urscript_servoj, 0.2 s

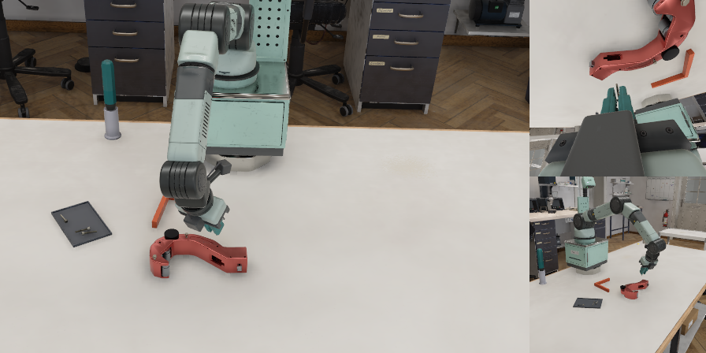R joints 9 63 2 70 10 77 18, 497 -54 127, -46 26 -85, -51 -86 1, 8. Camera 1730 -38 1091, -83 6 -56, 4 100 5
servoj([0.1529, 1.1029, 0.0312, 1.2235, 0.1712, 1.3406, 0.3151])
rq_move(232)

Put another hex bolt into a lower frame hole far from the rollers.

servoj([0.1221, 1.2559, 0.0562, 1.0005, 0.1798, 1.5108, 0.3346])
rq_move(240)
